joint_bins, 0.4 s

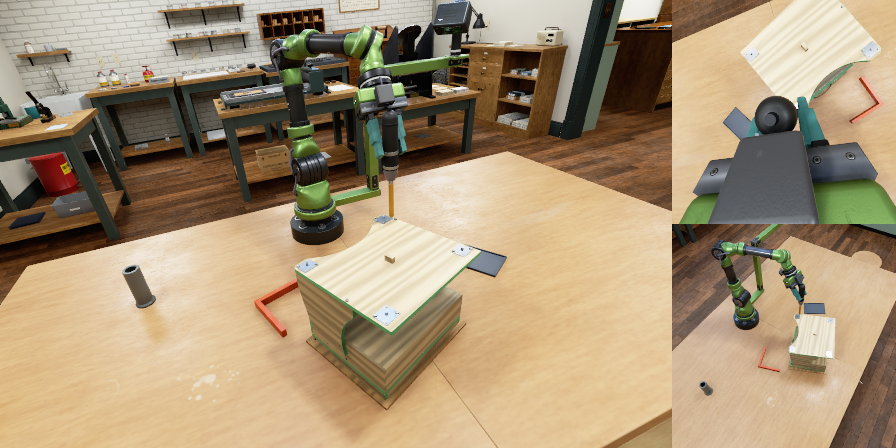R joints -8 -17 10 108 -31 69 11, 350 81 1117, 54 -5 -84, -13 -99 -2, 36. Camera 957 -238 1350, -83 26 -50, 35 93 -9

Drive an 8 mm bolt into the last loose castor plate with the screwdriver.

128 128 128 128 128 128 128 71
